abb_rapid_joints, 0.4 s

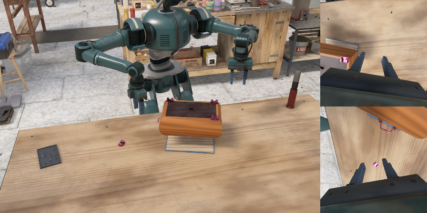R joints 92 71 -98 109 -91 84 -55, 417 -345 181, -1 0 -100, 100 6 -1, 50. L joints 88 25 -76 76 85 -103 18, 542 132 271, 0 0 -100, 53 85 0, 49. Torso joints 401. Base. Camera 1642 -782 994, -78 35 -53, 42 91 -3
T_ROB_R: MoveAbsJ [92.5,70.6,-98.1,109.0,-90.7,84.4,-55.2], vmax, fine, tool0;
T_ROB_R: g_MoveTo 49.9;
T_ROB_L: MoveAbsJ [88.4,25.3,-75.6,76.2,85.2,-102.9,17.9], vmax, fine, tool0;
T_ROB_L: g_MoveTo 49.3;
Set_torso [401.1];
Set_base [0.0,0.0,0.0];

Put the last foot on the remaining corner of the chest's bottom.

T_ROB_R: MoveAbsJ [84.5,75.7,-100.4,100.2,-94.0,74.9,-38.0], vmax, fine, tool0;
T_ROB_L: MoveAbsJ [88.4,26.3,-75.4,76.7,85.3,-103.3,17.3], vmax, fine, tool0;
Set_base [0.0,-0.1,0.0];
